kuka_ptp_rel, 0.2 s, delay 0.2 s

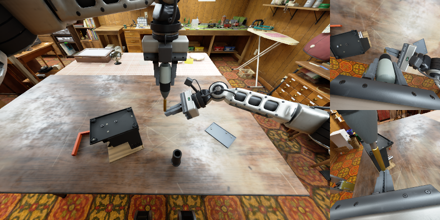R joints 64 44 -78 100 -64 44 -56, 440 -12 218, 0 85 -52, 100 0 0, 2. L joints 110 12 -91 82 -71 96 71, 437 0 373, 0 0 -100, 0 -100 0, 37. Torso joints 449. Base. Head 0 46. Camera 121 0 564, 70 0 -72, 0 -100 0

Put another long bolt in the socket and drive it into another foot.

R: GRIP(0.0)
L: PTP_REL {A1 -0.02, A2 0.07, A3 0.00, A4 -0.07, A5 -0.04, A6 0.03, A7 -0.13}
L: GRIP(26.9)
